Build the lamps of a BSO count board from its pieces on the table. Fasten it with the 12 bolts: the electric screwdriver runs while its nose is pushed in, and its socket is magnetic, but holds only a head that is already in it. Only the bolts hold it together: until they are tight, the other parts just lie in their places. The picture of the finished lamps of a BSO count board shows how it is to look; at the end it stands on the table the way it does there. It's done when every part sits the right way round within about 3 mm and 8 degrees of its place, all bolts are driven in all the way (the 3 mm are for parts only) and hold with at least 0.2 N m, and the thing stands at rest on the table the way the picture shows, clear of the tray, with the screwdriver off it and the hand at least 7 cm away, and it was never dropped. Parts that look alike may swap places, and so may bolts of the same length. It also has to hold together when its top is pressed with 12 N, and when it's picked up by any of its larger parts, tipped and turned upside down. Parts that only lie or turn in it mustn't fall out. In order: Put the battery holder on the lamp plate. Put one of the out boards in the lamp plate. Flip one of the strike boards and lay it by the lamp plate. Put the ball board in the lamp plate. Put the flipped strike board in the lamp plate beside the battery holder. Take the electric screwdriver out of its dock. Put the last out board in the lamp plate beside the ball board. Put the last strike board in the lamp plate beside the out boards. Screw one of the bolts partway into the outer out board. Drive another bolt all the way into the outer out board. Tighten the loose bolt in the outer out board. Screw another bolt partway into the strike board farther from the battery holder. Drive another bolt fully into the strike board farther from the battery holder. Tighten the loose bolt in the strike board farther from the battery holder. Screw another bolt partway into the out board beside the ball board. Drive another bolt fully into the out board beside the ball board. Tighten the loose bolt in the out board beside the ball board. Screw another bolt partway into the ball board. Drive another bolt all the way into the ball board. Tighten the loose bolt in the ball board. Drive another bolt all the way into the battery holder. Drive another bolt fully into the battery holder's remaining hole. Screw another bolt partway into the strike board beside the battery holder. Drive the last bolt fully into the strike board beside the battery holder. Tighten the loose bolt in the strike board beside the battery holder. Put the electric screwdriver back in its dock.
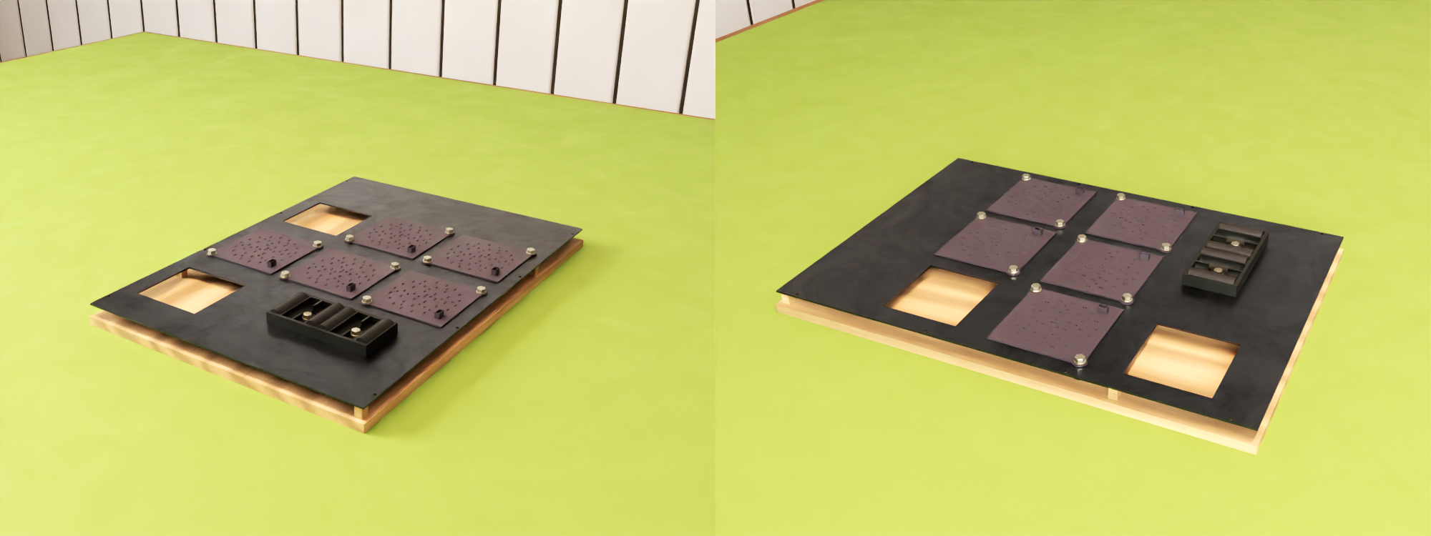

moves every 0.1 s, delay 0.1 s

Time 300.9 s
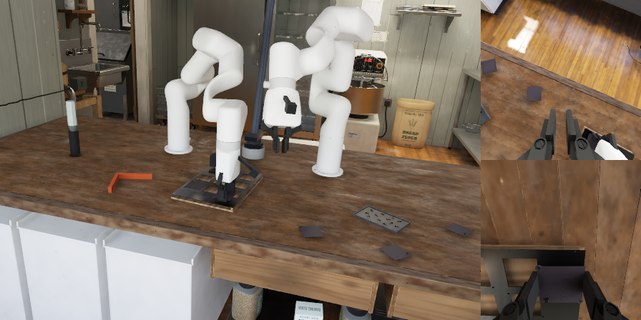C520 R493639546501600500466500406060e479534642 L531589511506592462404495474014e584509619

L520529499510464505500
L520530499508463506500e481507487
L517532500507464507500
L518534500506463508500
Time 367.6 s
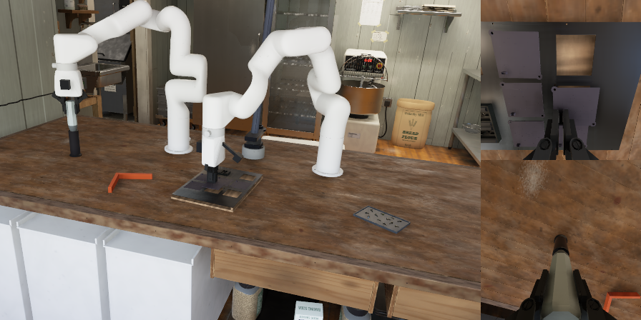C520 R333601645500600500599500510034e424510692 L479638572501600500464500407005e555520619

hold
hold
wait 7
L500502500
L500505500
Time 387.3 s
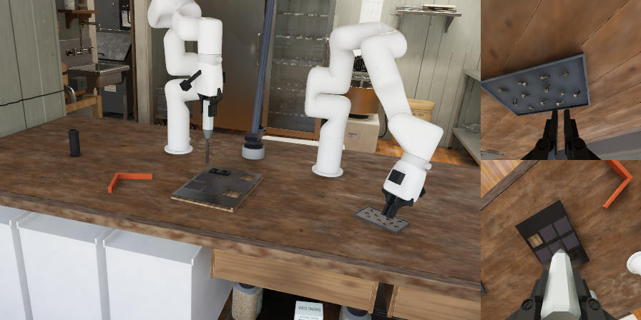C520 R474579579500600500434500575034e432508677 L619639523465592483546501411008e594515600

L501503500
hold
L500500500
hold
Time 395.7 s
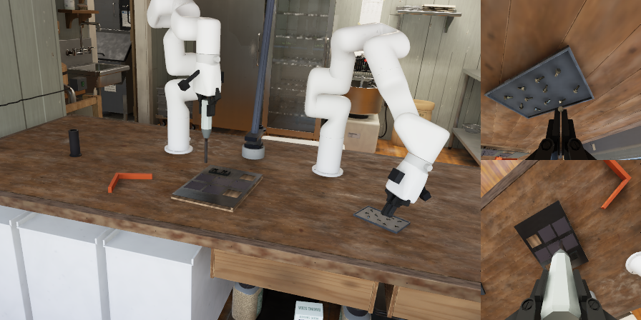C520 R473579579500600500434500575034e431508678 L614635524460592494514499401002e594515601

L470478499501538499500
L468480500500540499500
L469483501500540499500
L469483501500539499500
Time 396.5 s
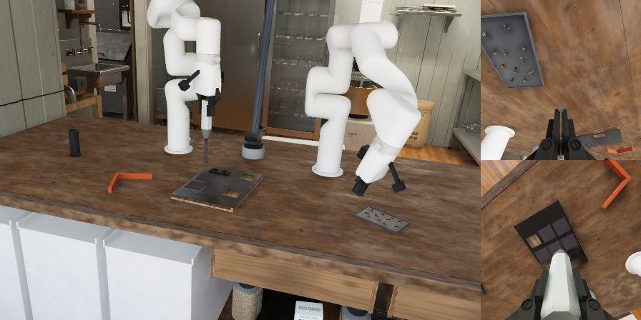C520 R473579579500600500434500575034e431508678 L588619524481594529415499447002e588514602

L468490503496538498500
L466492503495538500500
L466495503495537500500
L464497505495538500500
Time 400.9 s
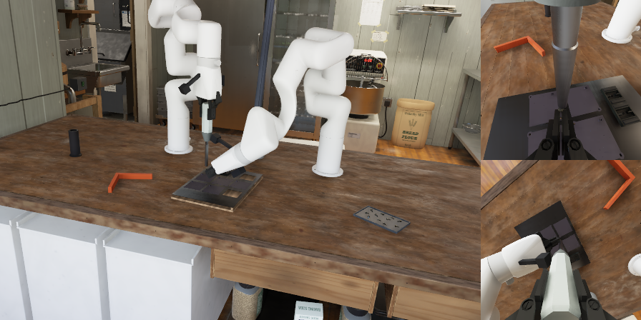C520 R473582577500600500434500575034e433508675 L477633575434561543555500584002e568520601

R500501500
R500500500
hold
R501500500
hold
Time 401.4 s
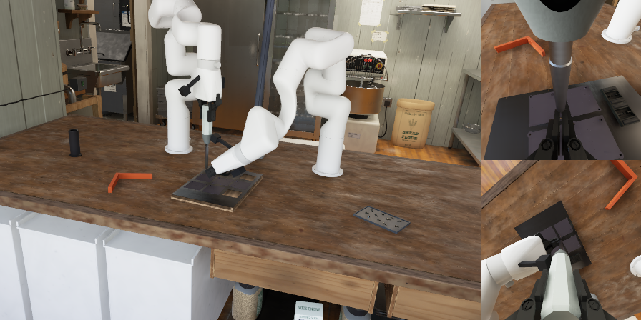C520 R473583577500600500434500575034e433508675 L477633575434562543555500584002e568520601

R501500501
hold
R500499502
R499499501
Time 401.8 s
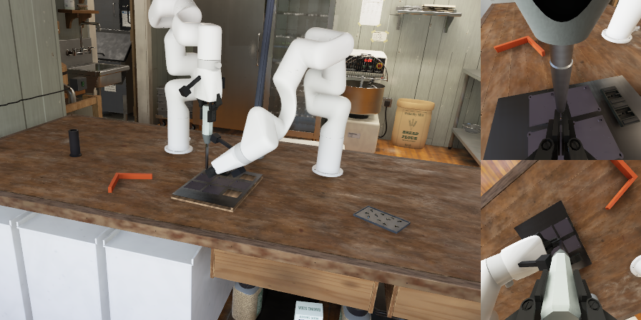C520 R474583577500600500434500575034e433508676 L477633575434562543555500584002e568520601

R498499500
R498500499
R499500498
R501500498
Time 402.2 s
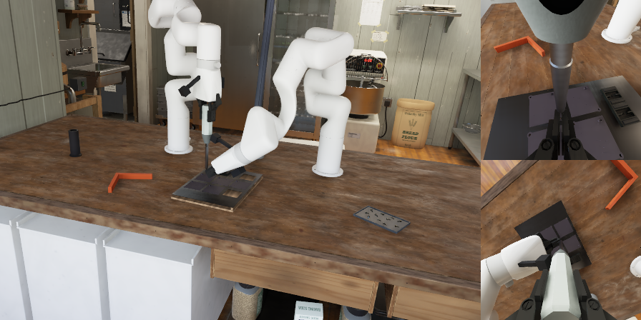C520 R473583577501600500434501575034e433508675 L477633575434562543555500584002e568520601

hold
R501500501
hold
R500500502
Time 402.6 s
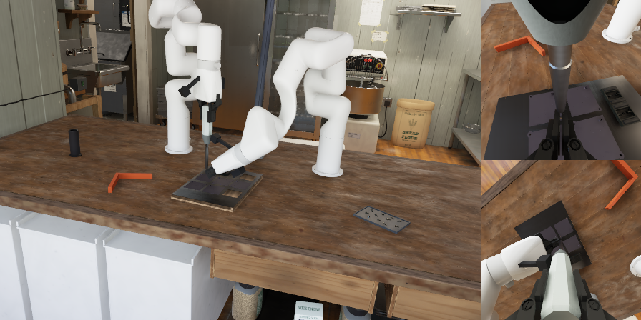C520 R474583577500600500434500575034e433508675 L477633575434562543555500584002e568520601

hold
hold
hold
R500500499
hold
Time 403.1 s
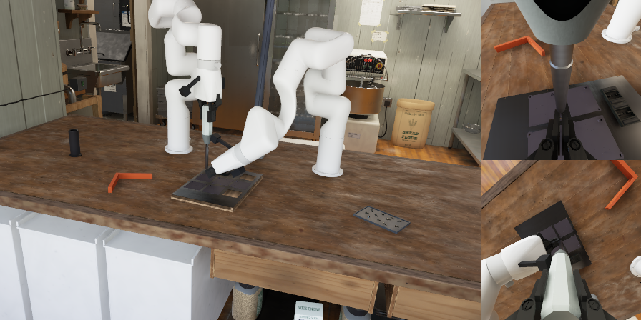C520 R474583577500600500434500575034e433508675 L477633575434562543555500584002e568520601

hold
hold
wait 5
R500499501500498500500
R500499501500495500500
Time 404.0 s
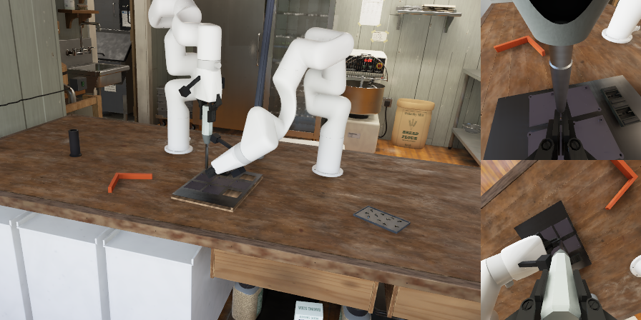C520 R474583577500600500434500575034e433508675 L477633575434562543555500584002e568520601

R501499500500490500500
R501500500501485500500
R500500500501482500500
R500499500500481500500
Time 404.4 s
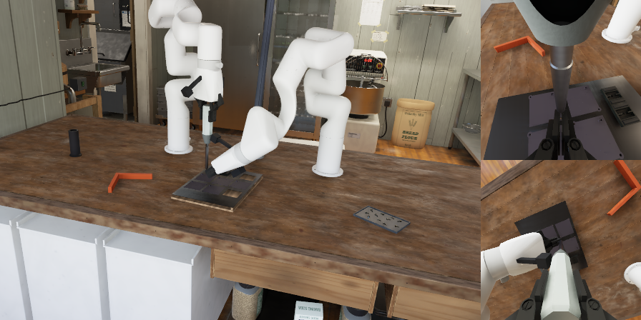C520 R474583577500600500422500562034e433508675 L477633575434562543555500584002e568520601

R500499500500481500500
R500498500501481500500
R500499500501481500500
R501499500500481500500
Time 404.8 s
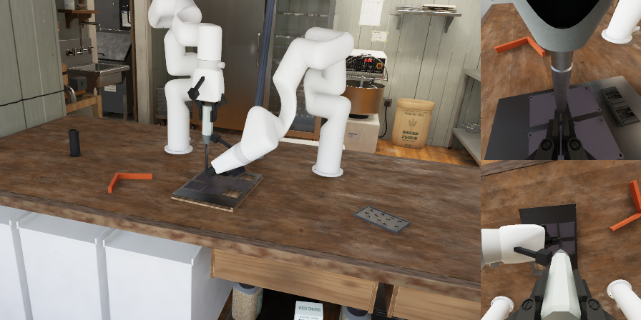C520 R474583577500600500407500537034e433508675 L477632575434561543555500584002e568520601

R501498500500481500500
R500498500501481500500
R500498500501481499500
R500499500500482499500
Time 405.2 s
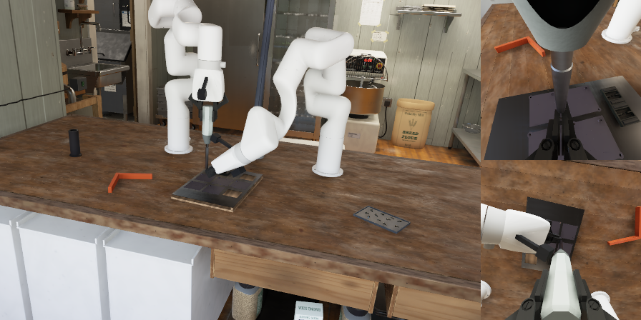C520 R474583577500600500400500508034e433508675 L477633575434561543555500584002e568520601

R501499500500482500500
R500499500501483500500
R500499500501486499500
R500499500500488499500
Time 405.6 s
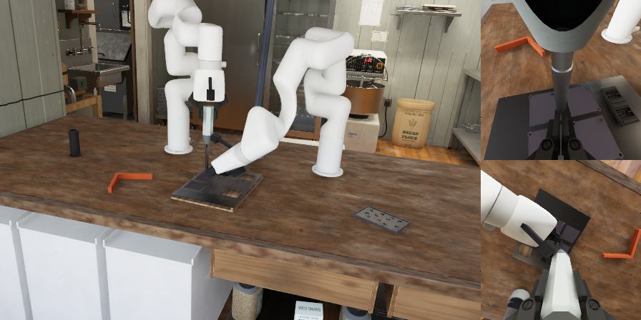C520 R474584577500600500402500482034e433508675 L477633575434561543555500584002e568520601

R501499501500491500500
R501499500500495500500
R500499500501498499500
hold
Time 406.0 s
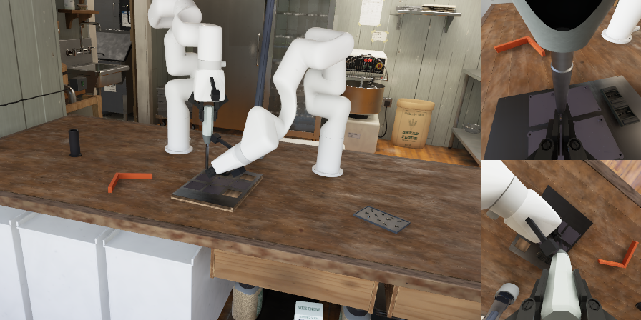C520 R474584577500600500404500471034e433508675 L477633575434562543555500584002e568520601

hold
hold
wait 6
L500501500500500500506
hold
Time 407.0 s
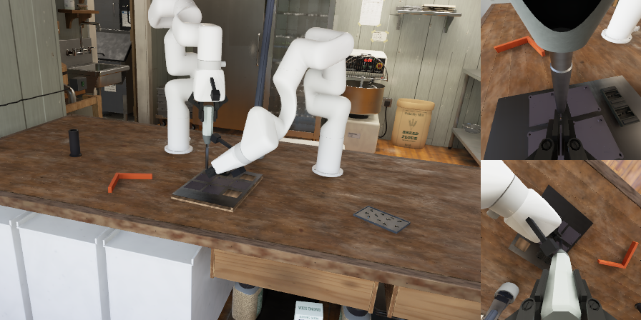C520 R474584577500600500404500471034e433508675 L477633575434562543555500584002e568520601

hold
L500500500
hold
hold
R500499500499500500500
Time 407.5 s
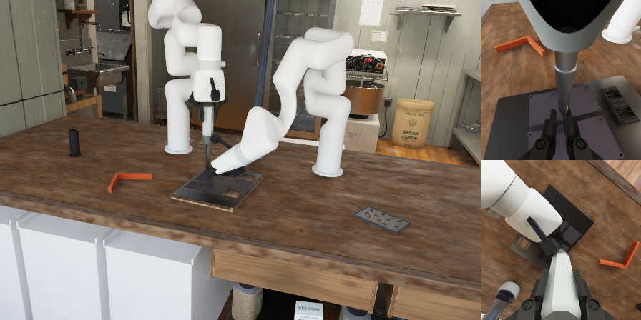C520 R474584577501600501404501471034e433508675 L477633575434562543555500584012e568520601

hold
hold
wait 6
L501500499
L507501494
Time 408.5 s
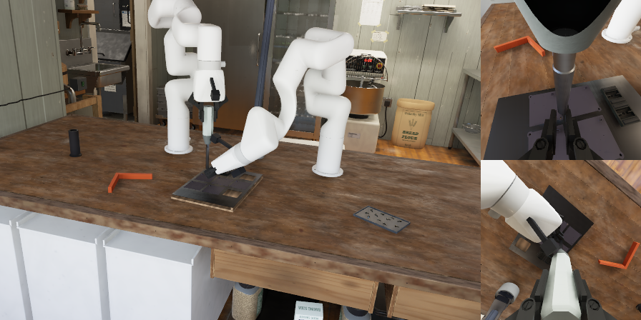C520 R474584577501600500404501471034e433508675 L477633575434562543555500584012e568520601

L511503487500500501500
L504505477501499502500
R500500500 L492506472503500503500
R499506500 L484506469503500503500
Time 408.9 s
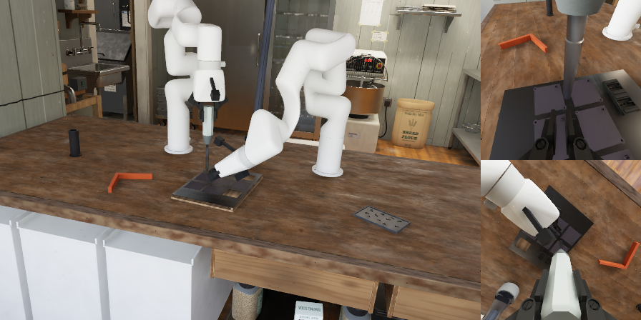C520 R474584577501600500404501471034e433508675 L479634568433560544555500584012e567523596

R499512500 L482507469502500503500
R499515499 L483506478501500503500
R500514499 L489508486501500502500
R500513500 L494507493
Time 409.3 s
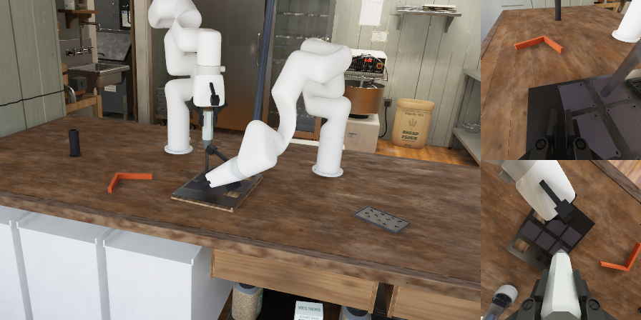C520 R474589577501600500404501471034e433508674 L472637557431556546555500584012e563531588

R500511500 L497506497
R500507500 L499504499500499501500
R500504500
hold
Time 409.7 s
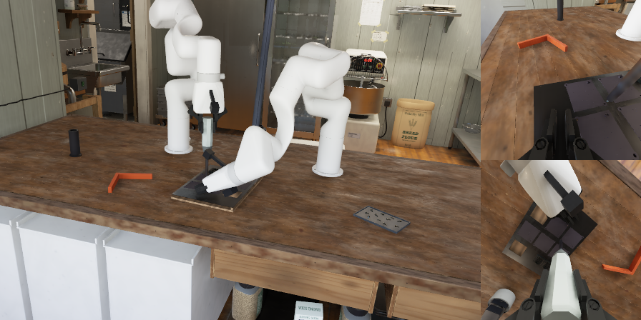C520 R474594577501600500404501471034e434508673 L471639555430555546555500584012e562533586

hold
hold
R500499500
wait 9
R499501500 L500501500
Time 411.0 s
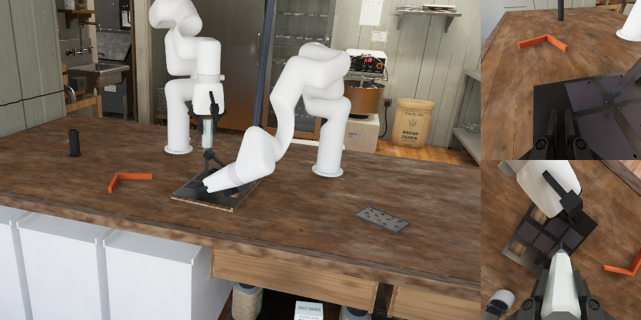C520 R474594577501600500404501471034e434508673 L471640555430555546554500584012e562533586

R499503500
L499502500
R500500500 L499502500
hold
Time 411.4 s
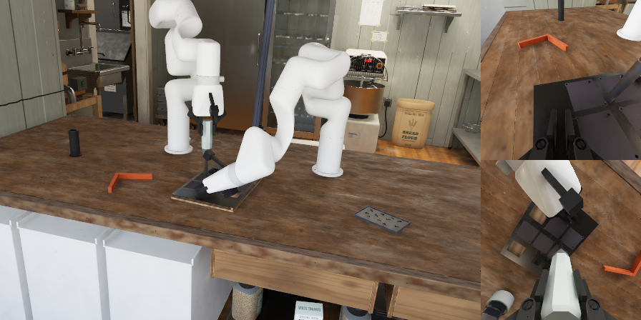C520 R473596577501600500404501471034e434508673 L471640555430555545554500584012e562533586

L500502500
R500499500
R501500500
R500500500 L500503500
hold
R499499500
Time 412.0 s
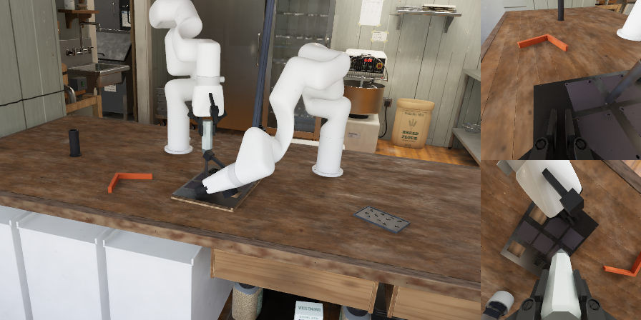C520 R473596577501600500404501471034e434508673 L471640555430554546555500584012e562533586

hold
R500499499
hold
R500500500
hold
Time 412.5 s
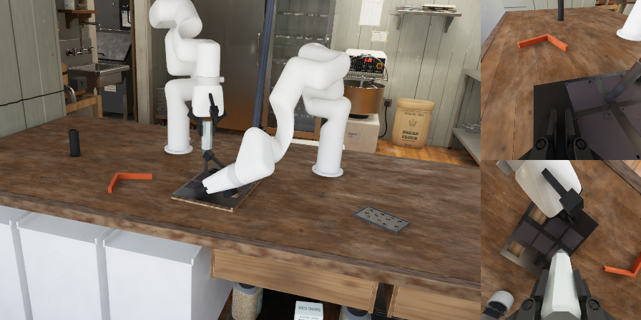C520 R473596577501600500404501471034e434508673 L471640555430554546555500584012e562534586

hold
R500499500
hold
hold
hold
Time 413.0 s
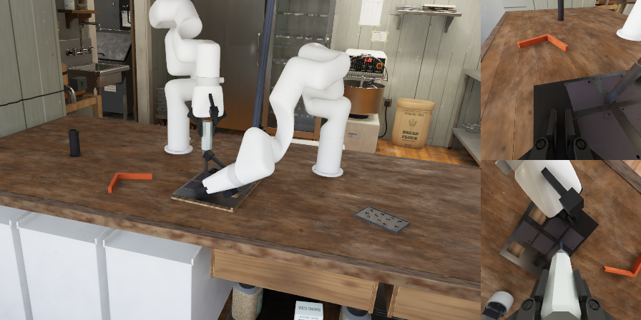C520 R473597577501600500404501471034e434508673 L471640555430554546555500584012e562534586

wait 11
R501499500
R501500499 L500504500
hold
R500500499
R500500500 L501505501
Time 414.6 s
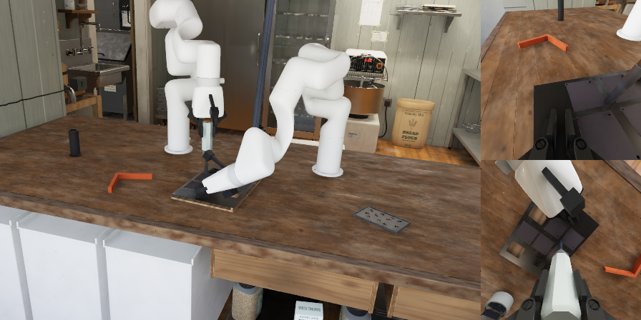C520 R474597577501600500404501471034e435508672 L471640555430554546555500584012e562534586

hold
hold
R501500501
R500500500
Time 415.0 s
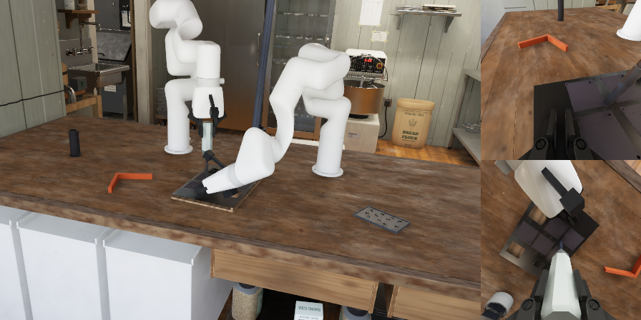C520 R474597577501600500404501471034e435508672 L471640555429554546555501584012e562534586

hold
hold
R500500500
hold
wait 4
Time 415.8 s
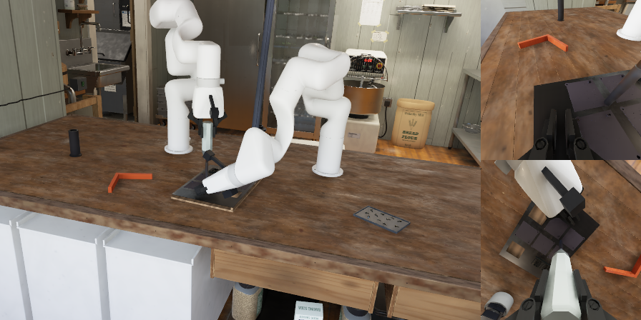C520 R474597577501600500404501471034e435508672 L471640555429554546555501584012e562534586

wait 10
R500501500
R500502500
R500504500
R500505500
R500505500
hold
hold
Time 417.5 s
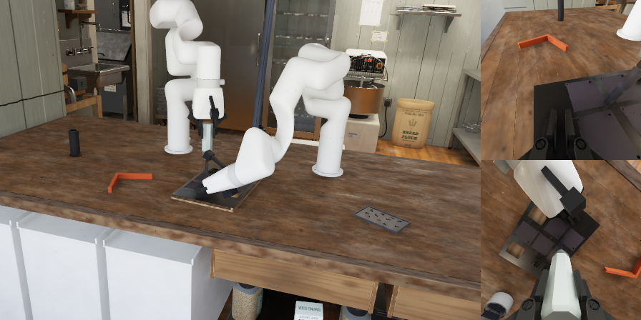C520 R474598577501600500404501471034e435508672 L471640555429554546555501584012e562534586

hold
hold
hold
hold
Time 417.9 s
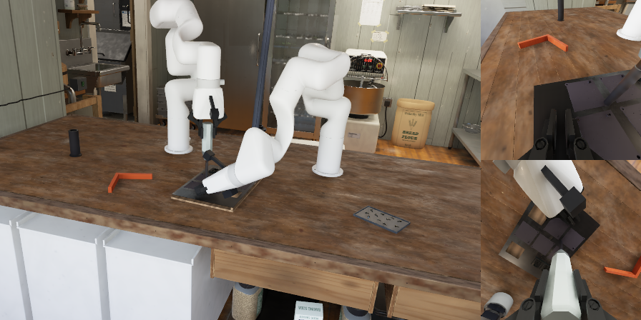C520 R474598577500600500404501471034e435508672 L471640555429554546555501584012e562534586

hold
hold
hold
hold
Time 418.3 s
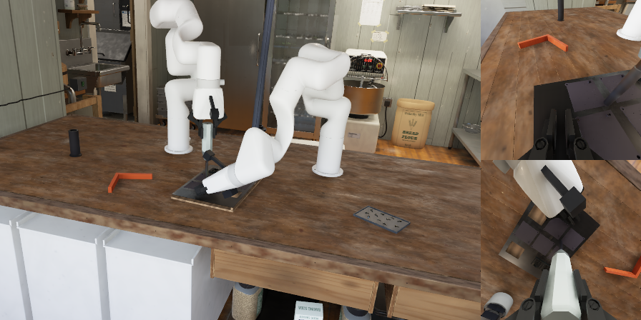C520 R474598577500600500404501471034e435508672 L471640555429554546555501584012e562534586

hold
hold
R500501501
R500500501
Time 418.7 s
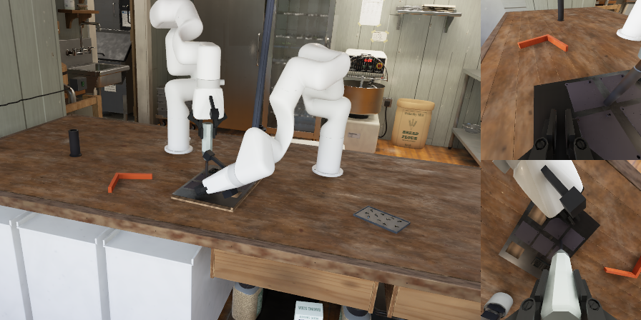C520 R474598577500600500404501471034e435508672 L471640555429554546555501584012e562534586

hold
R500501500
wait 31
R500500500
R500498500
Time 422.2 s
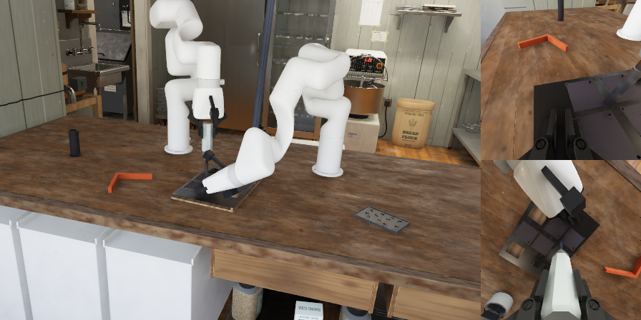C520 R474598577501600500404500471034e435508672 L471640555429554546555501584012e562534586

R500497500
R500495500
R500493499
R500491499
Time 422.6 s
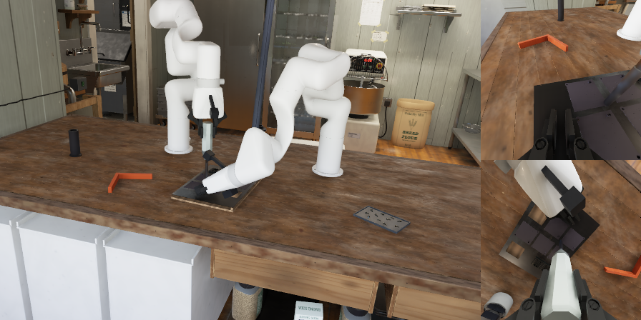C520 R474597577501600500404501471034e434508673 L471640555429554546555501584012e562534586

R500492499
R500493500 L501504500500500499500
R500487499 L506498498
R500481499 L512490495500500499497
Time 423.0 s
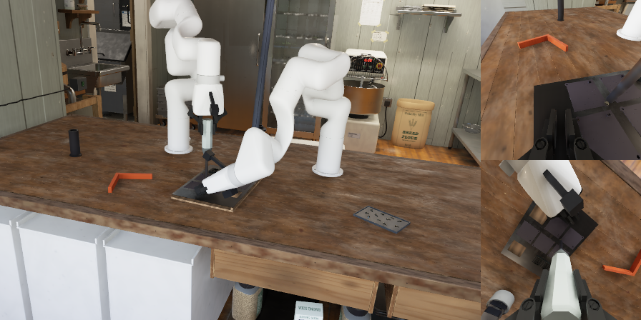C520 R474593577501600500404501471034e434508673 L471640555430555546555500584012e562533586

R500476500 L518480491499499498500
R501474500 L522475491498500497500
R501476500 L531474493497500495500
R500479500 L540473491495499493500
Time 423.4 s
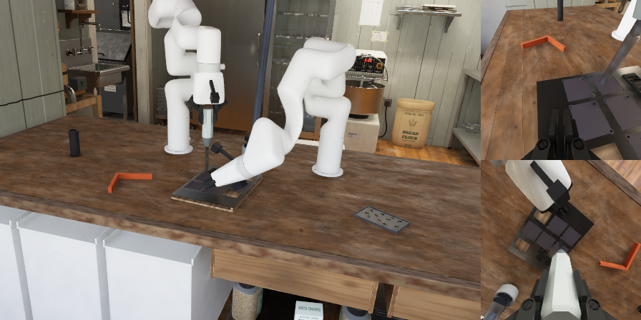C520 R474584577501600500404501471034e433508675 L482631552432559544554500584008e568525591

R500484500 L543471490494499492500
R500490499 L545474493495499490500
R500496500 L548477492495498490500
L549480491494499490500
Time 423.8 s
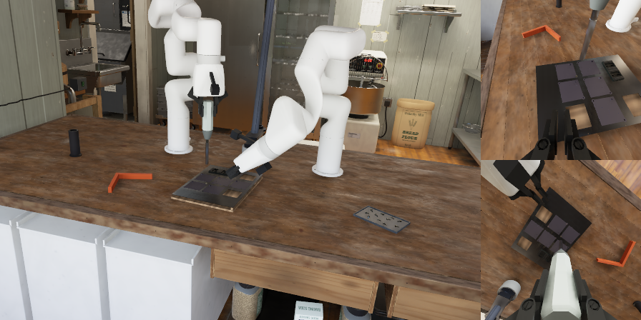C520 R474579577501600500404501471034e433508675 L501619548439571536551501586008e578515604

L551486492495499489500
L552488491494499489500
L553495491494499489500
L552498491494499489500
